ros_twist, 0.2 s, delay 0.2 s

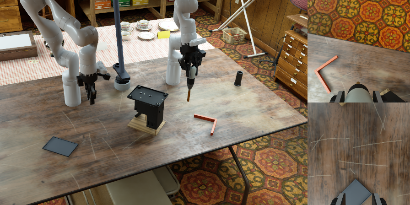R 441 -317 281, 0 1 -100, 100 0 0, 34. L 538 155 380, 29 6 -95, 20 -98 0, 36. Camera 1738 -632 1211, -73 36 -58, 41 91 5

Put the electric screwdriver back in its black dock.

right_twist: {linear: {x: 0.000, y: 0.000, z: 0.000}, angular: {x: 0.00, y: 0.00, z: 0.00}}
right_gripper: {position: 0.034}
left_twist: {linear: {x: 0.017, y: 0.226, z: -0.027}, angular: {x: -0.02, y: 0.00, z: 0.47}}
left_gripper: {position: 0.000}
